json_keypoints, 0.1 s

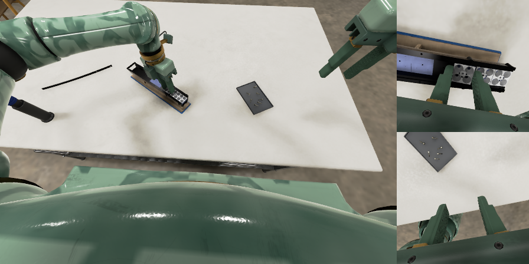R 421 -295 257, -1 0 -100, 0 -100 0, 46. L 503 143 69, -8 -12 -99, -56 -81 15, 30. Base. Camera 166 4 484, 36 2 -93, 7 -100 0
{"right": {"points": [421.7, -295.9, 377.0, 420.7, -262.5, 257.1, 420.6, -328.4, 256.9]}, "left": {"points": [512.6, 157.6, 188.1, 488.9, 122.6, 73.1, 517.0, 163.2, 65.8]}, "base": [0.0, 0.0, 0.000]}

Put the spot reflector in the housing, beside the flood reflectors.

{"right": {"points": [421.7, -295.8, 377.1, 420.7, -262.4, 257.2, 420.6, -328.3, 257.0]}, "left": {"points": [512.3, 157.5, 187.6, 490.0, 124.5, 72.2, 515.4, 161.2, 65.6]}}
